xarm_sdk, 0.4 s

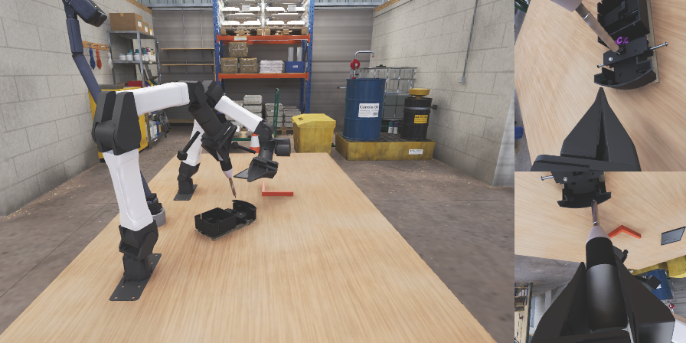R 255 -11 231, 42 46 -78, -75 66 -1, 36. L 342 80 130, -16 -82 -55, -35 57 -75, 0. Camera 368 -1014 498, 0 96 -30, 100 -1 -1
right.set_servo_cartesian([255.3, -11.5, 231.0, -179.3, 38.6, -131.0])
right.set_gripper_position(409)
left.set_servo_cartesian([342.4, 80.3, 130.2, -126.3, -22.1, -175.4])
left.set_gripper_position(0)

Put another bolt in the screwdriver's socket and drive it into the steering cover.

right.set_servo_cartesian([255.9, -14.2, 227.3, -179.7, 34.1, -124.7])
right.set_gripper_position(296)
left.set_servo_cartesian([305.8, 61.9, 96.6, -121.0, -7.8, -191.8])
